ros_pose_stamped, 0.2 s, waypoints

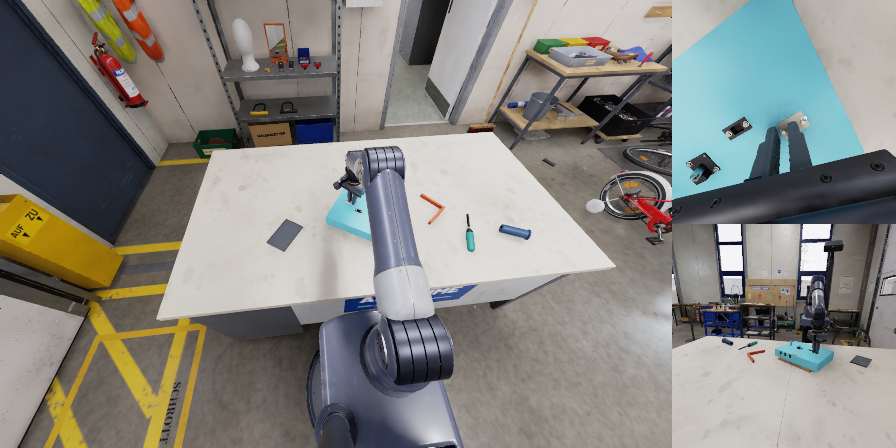R 686 3 84, 0 1 -100, 72 70 0, 13. Base. Head -6 54. Camera 15 146 842, 58 -6 -81, -10 -99 0
pose: {position: {x: 0.6858, y: 0.0035, z: 0.0835}, orientation: {x: -0.390, y: -0.921, z: -0.003, w: 0.003}}
gripper: {position: 0.0126}
base: {forward: 0.0000, left: 0.0000, turn_left: 0.000}
head: {pan: -0.103, tilt: 0.941}

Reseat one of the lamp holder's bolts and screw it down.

pose: {position: {x: 0.6851, y: 0.0031, z: 0.0833}, orientation: {x: -0.182, y: -0.983, z: -0.002, w: 0.004}}
